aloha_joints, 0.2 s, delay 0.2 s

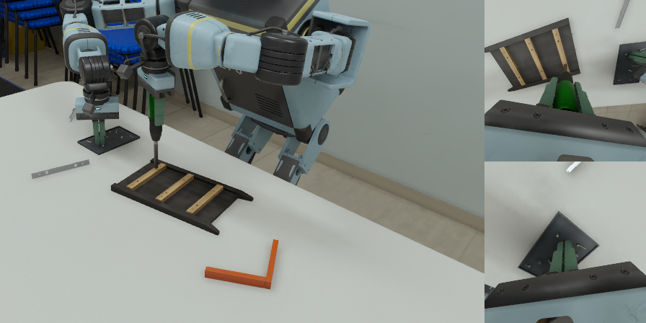R joints 113 50 -97 115 -101 80 -166, 456 -224 776, -1 0 -100, 79 -62 0, 2. L joints 132 14 -94 100 100 -88 65, 455 3 926, 1 1 -100, -34 -94 -1, 31. Torso joints 348. Base. Camera 1222 830 1461, -70 -51 -50, -62 78 8
[2.311, 0.249, -1.633, 1.744, 1.749, -1.530, 1.141, 0.28, 1.968, 0.871, -1.691, 2.006, -1.756, 1.403, -2.891, 0.02, 0.348, 0.000, 0.000, 0.000]

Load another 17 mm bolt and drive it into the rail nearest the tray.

[2.303, 0.250, -1.636, 1.742, 1.748, -1.524, 1.136, 0.00, 1.990, 0.878, -1.673, 2.020, -1.729, 1.429, -2.890, 0.00, 0.348, 0.000, 0.000, 0.000]
